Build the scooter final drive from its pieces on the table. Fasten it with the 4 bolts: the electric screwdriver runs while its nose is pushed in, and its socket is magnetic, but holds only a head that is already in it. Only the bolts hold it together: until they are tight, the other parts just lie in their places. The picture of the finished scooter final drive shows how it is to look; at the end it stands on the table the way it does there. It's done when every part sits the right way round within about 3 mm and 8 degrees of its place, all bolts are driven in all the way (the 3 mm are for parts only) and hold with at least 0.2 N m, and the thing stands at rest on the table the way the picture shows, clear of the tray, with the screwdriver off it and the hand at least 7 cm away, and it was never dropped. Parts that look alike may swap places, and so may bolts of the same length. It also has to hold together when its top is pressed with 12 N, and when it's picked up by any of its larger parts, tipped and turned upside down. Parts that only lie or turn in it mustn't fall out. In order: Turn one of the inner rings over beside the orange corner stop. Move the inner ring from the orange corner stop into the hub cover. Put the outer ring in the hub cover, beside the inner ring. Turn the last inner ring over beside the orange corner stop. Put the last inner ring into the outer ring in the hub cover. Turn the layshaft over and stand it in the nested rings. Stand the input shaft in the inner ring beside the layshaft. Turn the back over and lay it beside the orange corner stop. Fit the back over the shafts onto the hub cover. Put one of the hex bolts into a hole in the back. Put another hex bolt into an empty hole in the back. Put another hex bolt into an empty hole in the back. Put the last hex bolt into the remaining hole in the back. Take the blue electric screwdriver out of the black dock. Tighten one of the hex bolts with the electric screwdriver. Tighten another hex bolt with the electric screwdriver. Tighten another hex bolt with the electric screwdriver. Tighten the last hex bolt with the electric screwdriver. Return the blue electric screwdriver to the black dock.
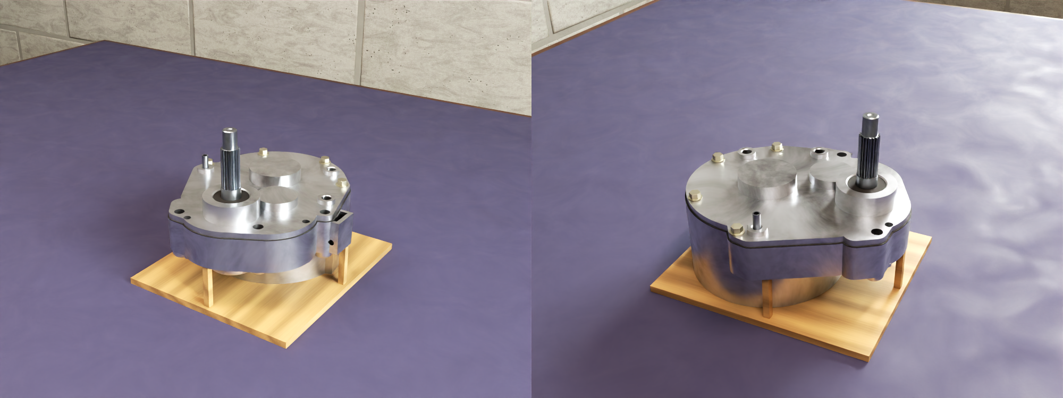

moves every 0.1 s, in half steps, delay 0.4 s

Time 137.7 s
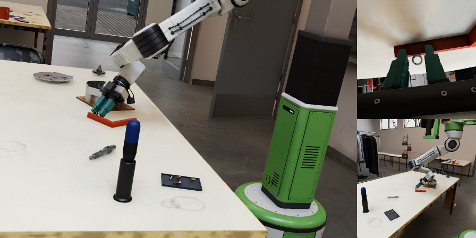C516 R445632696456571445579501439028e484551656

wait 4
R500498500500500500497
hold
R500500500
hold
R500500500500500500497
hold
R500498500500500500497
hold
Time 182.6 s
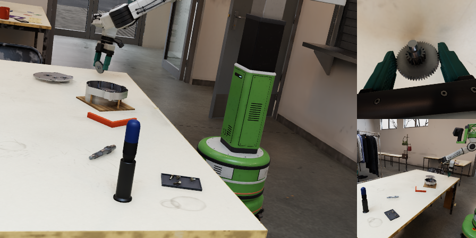C516 R420628892484598484573501432067e443550823

R500498500472502525500
R499500498472500525500
R499502498472500527500
R499504498472500527500
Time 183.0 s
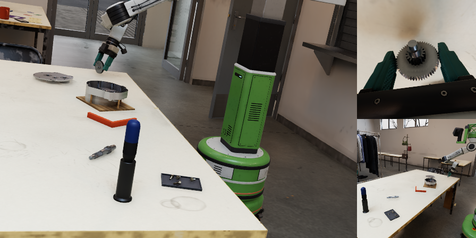C516 R419628892467588466573501432067e438549835

R499504498474500524500e504510563
R499506498477500521500
R500506500482500518500
R502506499487500512500
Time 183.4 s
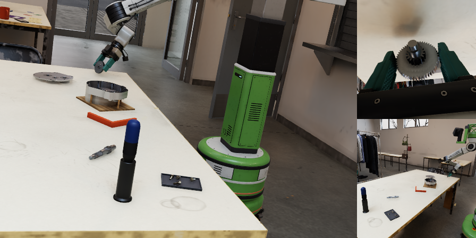C516 R419628891452572450573501431067e438551847

R500502500492500509500
hold
hold
hold
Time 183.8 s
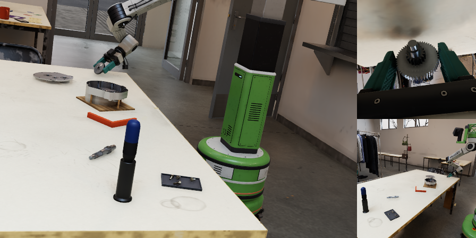C516 R419630891443556440573501431067e440553857

R502498501498500501500
hold
hold
hold
R500498500
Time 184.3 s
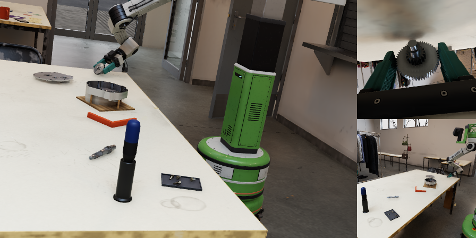C516 R419630891441553439573501431067e440554858

R500500500
R500502500
R500504500
R500504500
R500502500
R500498500
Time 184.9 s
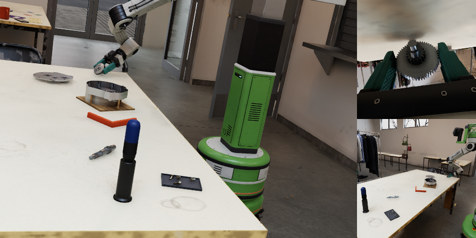C516 R419631891441553439573501431067e440554858

hold
hold
hold
hold
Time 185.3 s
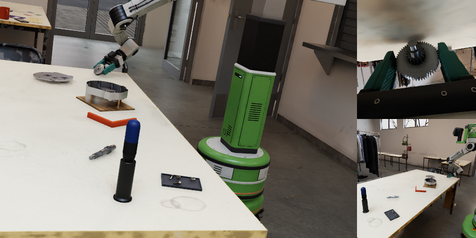C516 R419631891441552438573501431067e440555859

hold
hold
R500500500500500500523
hold
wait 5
